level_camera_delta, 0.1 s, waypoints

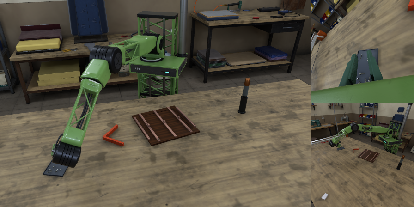R -433 797 953, -36 53 77, 92 36 18, 26. Base. Camera 874, 0 50 87, 100 1 0

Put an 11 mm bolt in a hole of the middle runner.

R487521503527480474500 B500500500
